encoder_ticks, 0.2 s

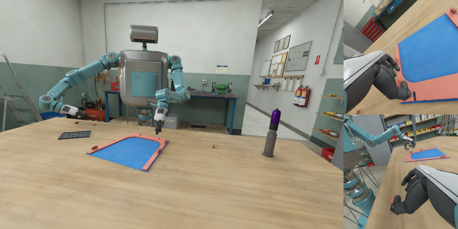R joints 36 59 -52 56 -47 92 122, 323 -366 71, -65 50 -58, 60 80 1, 21, tips 17 22 107, 17 72 108, 6 44 74. L joints 39 13 -38 81 10 -68 33, 585 117 54, 1 -2 -100, -100 7 -2, 21, tips 17 -21 106, 17 -72 108, 6 -44 74. Torso joints 319. Base. Camera 1373 117 353, -97 9 -24, 8 100 4
2453,2718,1455,2690,1515,3091,3435,21,17,22,107,17,72,108,6,44,74,2495,2193,1619,2973,2165,1279,2422,21,17,-21,106,17,-72,108,6,-44,74,319,0,0,2048

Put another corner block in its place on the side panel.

2460,2671,1444,2612,1496,3103,3392,21,17,22,107,17,72,108,6,44,74,2495,2193,1619,2973,2165,1279,2422,22,17,-22,106,16,-72,108,6,-44,74,319,0,0,2048
